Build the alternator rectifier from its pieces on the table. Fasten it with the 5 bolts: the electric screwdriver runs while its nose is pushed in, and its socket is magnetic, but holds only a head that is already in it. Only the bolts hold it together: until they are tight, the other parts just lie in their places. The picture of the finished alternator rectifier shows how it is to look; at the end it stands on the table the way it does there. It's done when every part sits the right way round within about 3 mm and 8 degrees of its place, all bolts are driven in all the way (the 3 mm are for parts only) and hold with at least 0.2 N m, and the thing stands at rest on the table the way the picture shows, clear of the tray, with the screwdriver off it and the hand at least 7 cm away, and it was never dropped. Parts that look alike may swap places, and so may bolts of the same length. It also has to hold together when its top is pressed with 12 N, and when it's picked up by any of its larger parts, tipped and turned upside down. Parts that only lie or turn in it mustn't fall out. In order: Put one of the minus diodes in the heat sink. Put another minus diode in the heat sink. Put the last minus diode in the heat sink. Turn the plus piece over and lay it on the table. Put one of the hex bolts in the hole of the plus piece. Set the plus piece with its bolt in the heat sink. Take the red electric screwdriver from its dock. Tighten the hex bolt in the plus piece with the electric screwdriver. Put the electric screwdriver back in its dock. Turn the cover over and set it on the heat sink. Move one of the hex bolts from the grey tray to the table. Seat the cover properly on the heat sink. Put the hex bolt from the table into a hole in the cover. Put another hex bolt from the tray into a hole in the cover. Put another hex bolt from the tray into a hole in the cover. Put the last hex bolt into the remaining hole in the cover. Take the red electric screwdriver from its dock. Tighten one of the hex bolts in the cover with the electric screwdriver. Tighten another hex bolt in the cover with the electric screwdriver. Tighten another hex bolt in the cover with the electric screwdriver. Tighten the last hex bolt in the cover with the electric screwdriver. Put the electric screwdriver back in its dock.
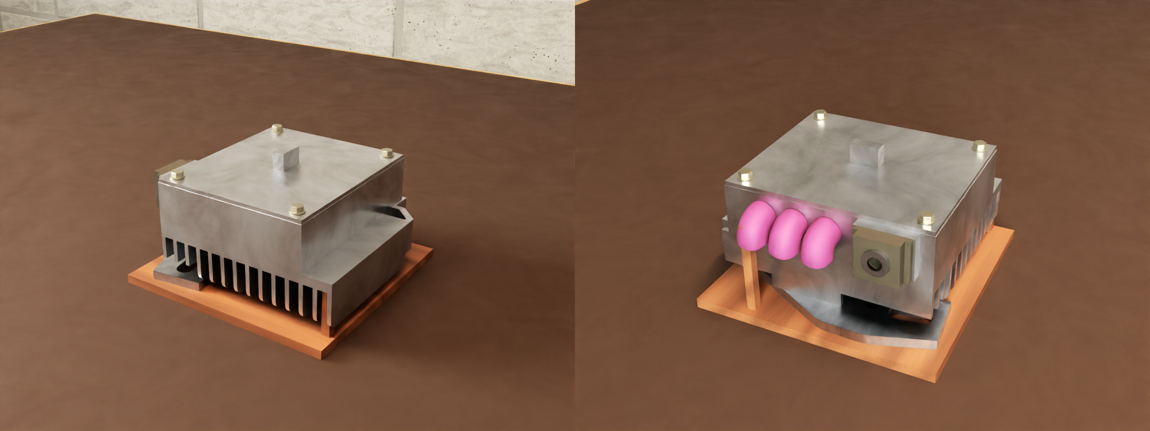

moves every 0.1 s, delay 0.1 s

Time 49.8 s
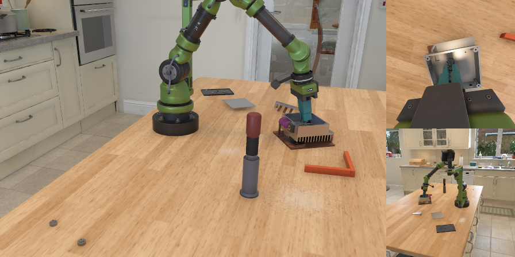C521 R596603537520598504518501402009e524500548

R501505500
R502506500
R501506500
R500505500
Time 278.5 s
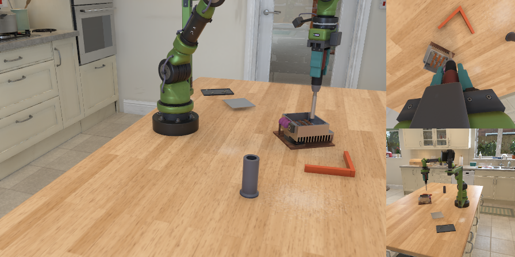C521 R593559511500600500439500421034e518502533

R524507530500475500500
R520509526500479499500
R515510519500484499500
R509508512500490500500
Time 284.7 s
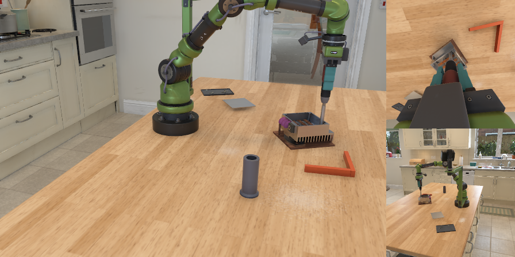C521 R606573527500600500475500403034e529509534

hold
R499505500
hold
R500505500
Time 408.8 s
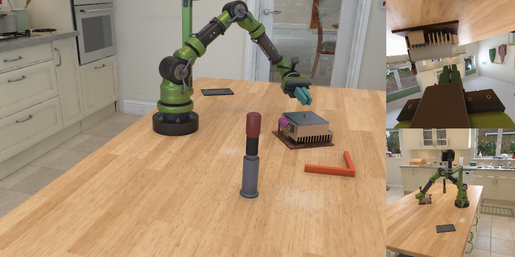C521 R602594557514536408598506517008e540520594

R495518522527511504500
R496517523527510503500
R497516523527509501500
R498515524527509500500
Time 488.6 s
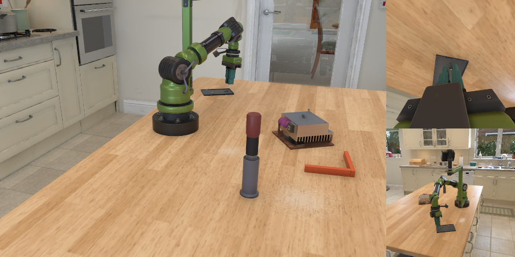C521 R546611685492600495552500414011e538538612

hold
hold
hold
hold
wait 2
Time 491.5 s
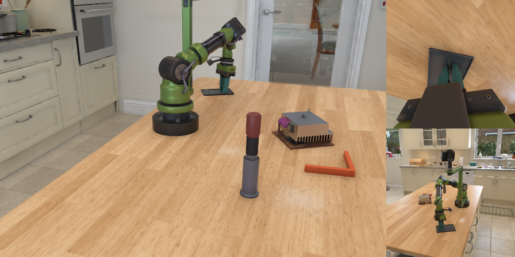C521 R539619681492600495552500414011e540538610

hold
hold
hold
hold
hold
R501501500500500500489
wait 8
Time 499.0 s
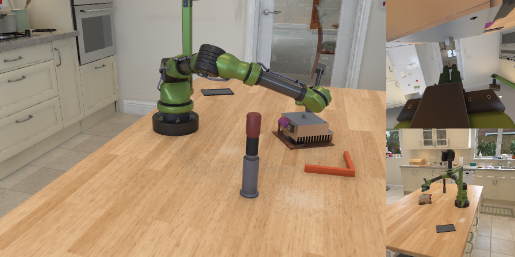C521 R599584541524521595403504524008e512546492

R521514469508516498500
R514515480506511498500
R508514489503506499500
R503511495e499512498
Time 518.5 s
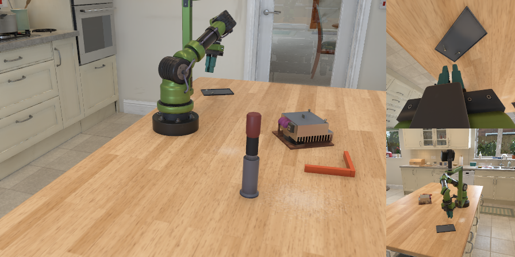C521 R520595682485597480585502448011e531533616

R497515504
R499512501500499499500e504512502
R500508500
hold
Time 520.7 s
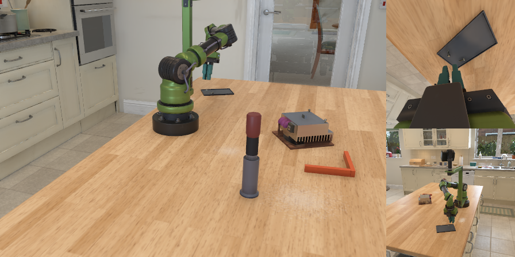C521 R518605683490597478592500460011e534544619

R499523498
R499521499500499500500
R500518499
R500513500
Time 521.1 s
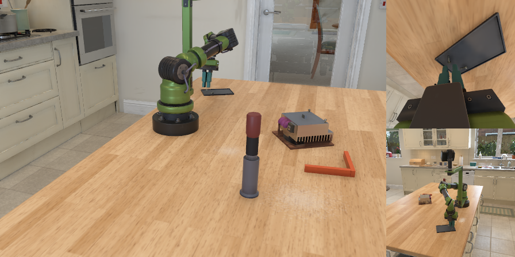C521 R518615682491597477594500465011e536548619

R501508500
R500504500e502506500
R500502500
hold
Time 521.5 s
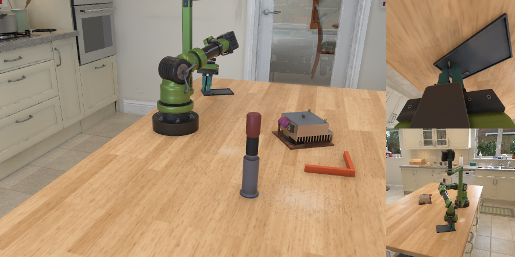C521 R518618682491597477594500465011e536551620

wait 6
R499502500500500500489
hold
hold
hold
R500502500
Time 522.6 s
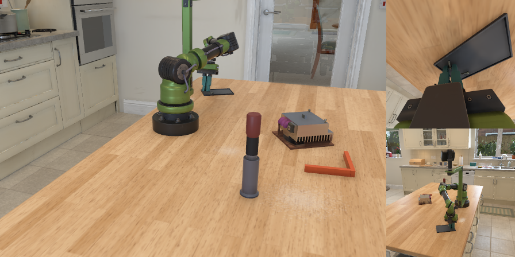C521 R518618682492597477594500465008e536551620

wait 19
R500500500
R500497499
R502492497
R506486494499498498500
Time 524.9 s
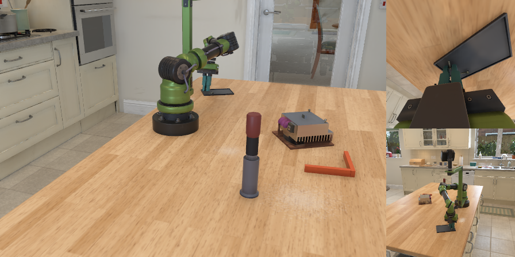C521 R518618682491597477594500465008e536551619

R512482487496496496500
R519481476494494493500
R526481466492492490500
R530483460489490489500e504474483
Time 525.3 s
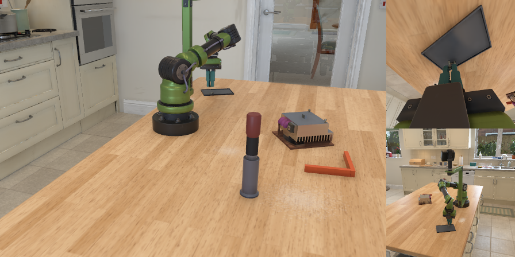C521 R524610674501596471596491472008e537544616

R532485458487490489500
R532487457486491490500
R532488456486492491500
R532488455486492492500e501479482
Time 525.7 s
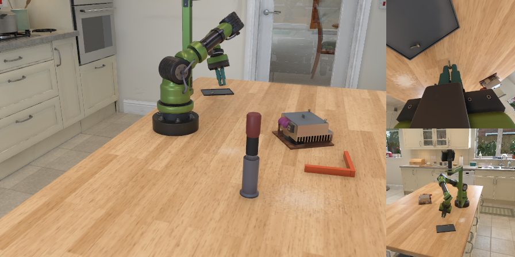C521 R537604656520587456596473489008e538532609

R531488454486493493500
R529488453485494494500
R527489452485495495500
R526490452485496496500e499485483
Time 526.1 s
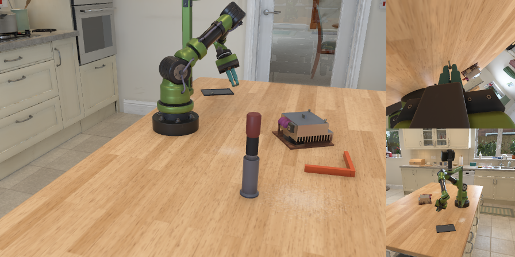C521 R549600638531576443593464504008e538523601

R526490452484497496500
R526490452484498497500
R525491452485498498500
R523492451485499499500e500492485
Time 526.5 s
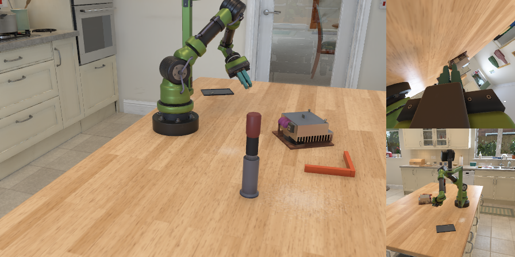C521 R561595614538558428591462518008e537517594

R521493451485500500500
R520493452485501501500
R518492451485501501500
R516491449484502502500
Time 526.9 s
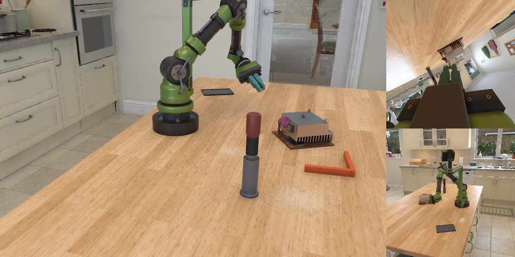C521 R570592593538541417591468525008e537513588

R516492447484503502500e503498488
R515493447485504503500
R514495448485505504500
R513496448484506505500
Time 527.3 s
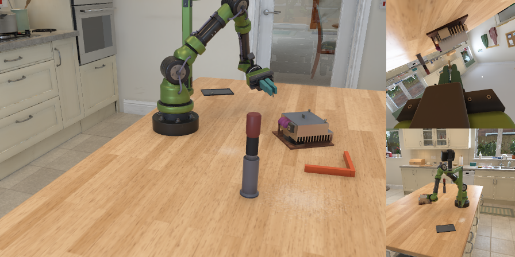C521 R576588570532522408594478527008e538512583

R510498450485507506500e512510492
R507502456487507506500
R504506466490506505500
R502509478493504503500
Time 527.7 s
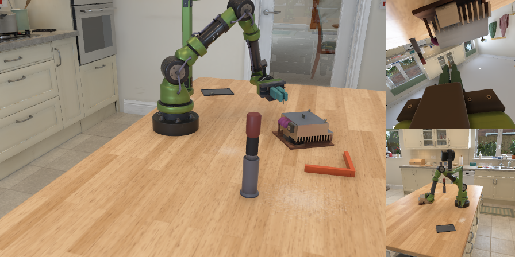C521 R580588549521504402598492520008e542516580

R500511488496502502500
R500509495
R500506499
hold
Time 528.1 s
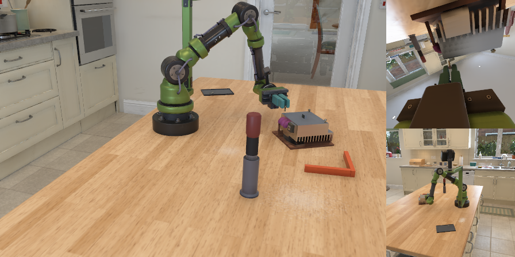C521 R580592545518500402598495518008e546521580

hold
hold
R500500500
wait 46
R500501500
R501502501
R501503501
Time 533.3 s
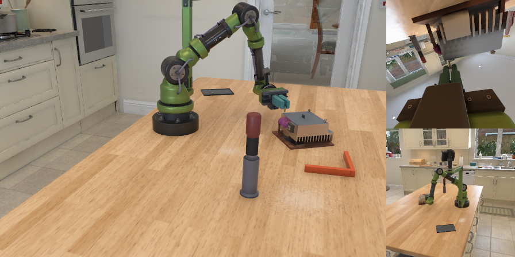C521 R580593545518500402598495518008e547522580

R501503501
hold
hold
hold
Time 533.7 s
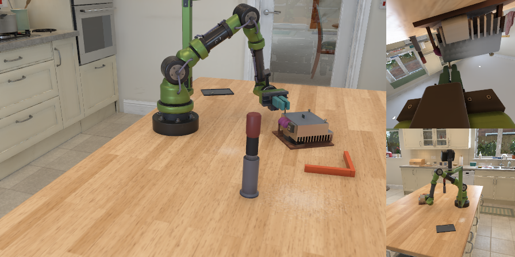C521 R580594545518500402598495518008e547523580

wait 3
R499500500
hold
R499500501
hold
R500500500
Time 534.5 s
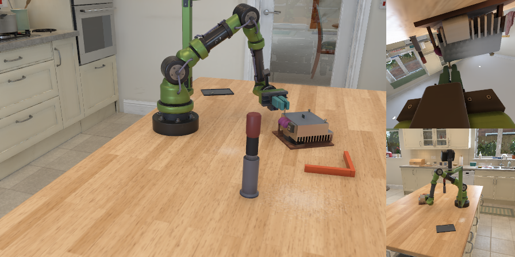C521 R580594545518500402598495518008e547522580

hold
hold
hold
hold
R501500500
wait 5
R500501500
R500502500
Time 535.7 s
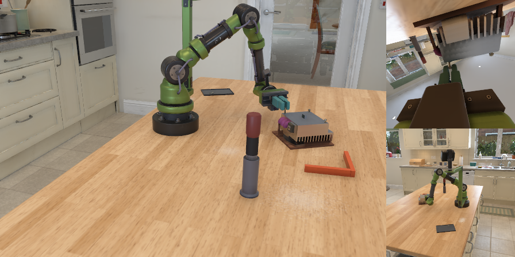C521 R580594545518500402598495518008e547523580

R501502501
R501503501
hold
hold
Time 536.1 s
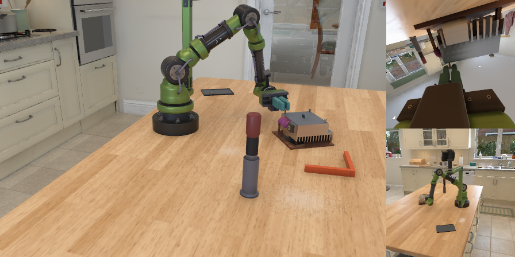C521 R580595546518500402598495518008e548523581

hold
hold
hold
hold
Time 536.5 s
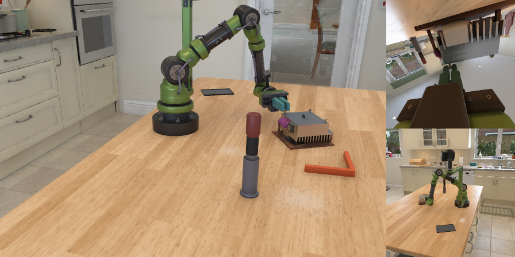C521 R580595546518500402598495518008e548524581

R500501500
R500502500
R500503500
R500504500
R500504500
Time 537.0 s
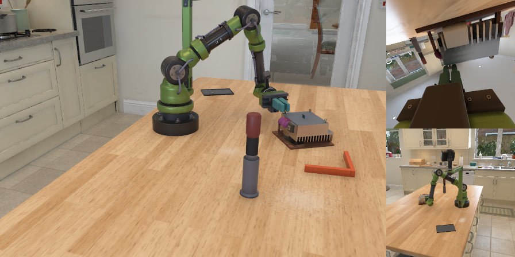C521 R580596546518500402598495518008e548524581

R500504500
hold
hold
hold
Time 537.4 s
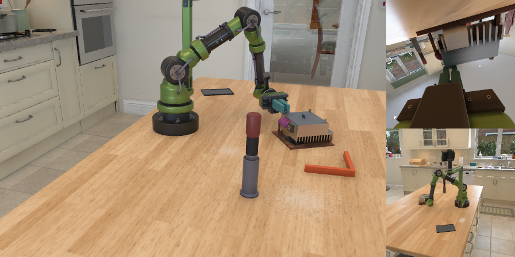C521 R580597546518499402598495518008e549525581

hold
hold
hold
R500502500
R500501500501500500514
R500501500501500500511
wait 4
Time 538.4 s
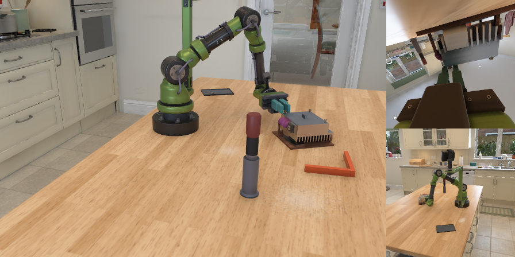C521 R580597546518500402598495518019e549525581

hold
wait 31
R501498500
R501496500
R500493500
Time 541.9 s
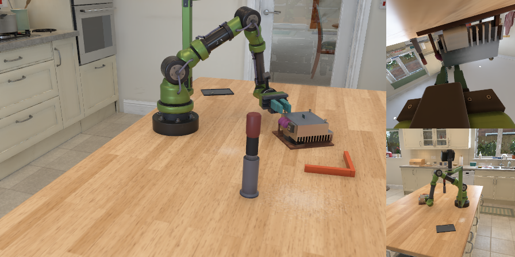C521 R581597546518500402598495518019e549525581

R499490501
R498487504501499501500e493488496
R495486509502498502492
R490486518504496503500
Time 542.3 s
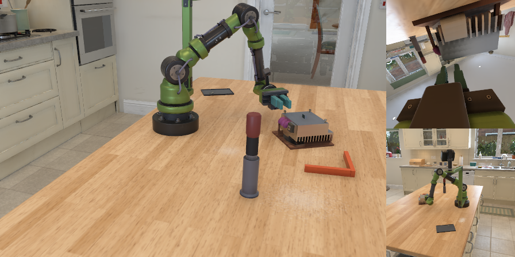C521 R580593546519501402598495519019e546521580

R485488528506493505500
R480490537508491507500
R476492543509490509500
R475496545510488510500
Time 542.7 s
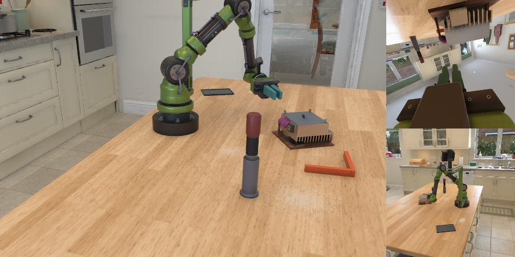C521 R574587558528511405596500528011e538512581

R475499545511488511500e482485500
R477501546511487511500
R478502546511487512500
R478504547511487512500
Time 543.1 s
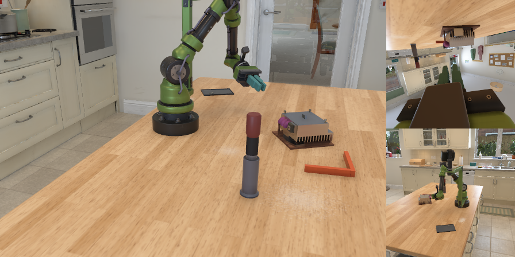C521 R564586578542531415588508546011e530505582

R478505547511486512500e493495499
R478507549511486513500
R478509550512486513500
R477510550511486513500
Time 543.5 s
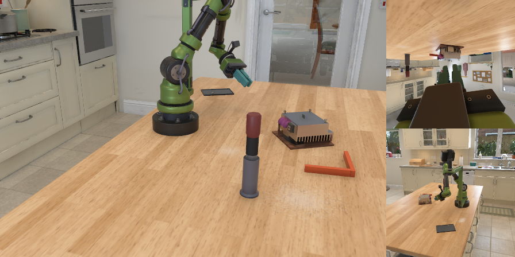C521 R554588598550552431574514565011e526503583

R477511549511487513500
R479511549510487512500e509509509
R480511549510487512500
R480511549509488512500
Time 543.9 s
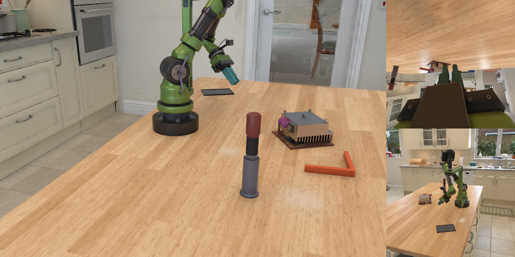C521 R545593620551571452557515581011e527505587

R480510549509489511500
R480510549509489510500
R479510549509489510500e509518518
R478511548508490510500
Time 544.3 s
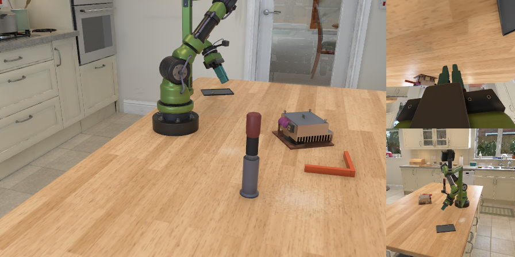C521 R536597641545584470539511591011e530511593

R478512547507490510500
R479513546507491509500
R480515543507492508500
R482517535506493507500e504523519
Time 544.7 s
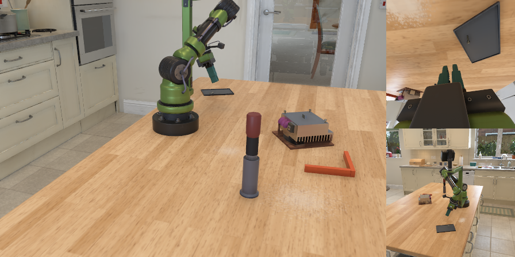C521 R526602662536592486524506597011e532519603

R487518526504495505500
R493518515503497503500
R497516507
R499512503
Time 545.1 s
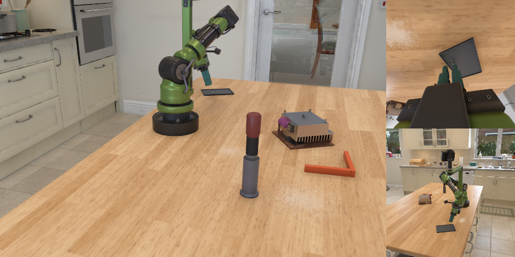C521 R521608673529595494516501599011e533527610

R500507501
R500503501
hold
R500500500
